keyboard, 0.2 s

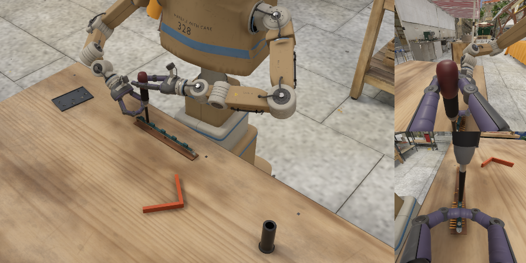R -231 1121 1347, 64 50 -58, -67 0 -74, 0, tips 0 -7 129, 0 4 129. L -206 953 1344, -88 8 46, 46 -2 89, 13, tips 0 -7 151, 0 -37 157. Base. Camera 1178, -1 67 74, 100 1 0

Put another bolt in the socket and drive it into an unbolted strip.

L> a1 q4 x13 thumb 0 1 1
